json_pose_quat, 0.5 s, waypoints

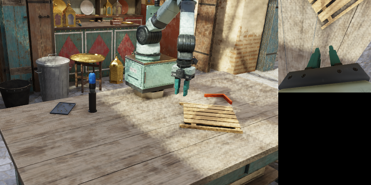R 487 -186 202, 0 0 -100, 90 43 0, 30. Camera 1391 -1048 645, -77 54 -35, 56 83 4
{"arm": {"position": [0.487, -0.186, 0.202], "rotation": [0.001, -0.532, -0.847, -0.001], "gripper": 0.030}}

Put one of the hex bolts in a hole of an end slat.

{"arm": {"position": [0.486, -0.348, 0.244], "rotation": [0.003, -0.353, -0.936, -0.001]}}
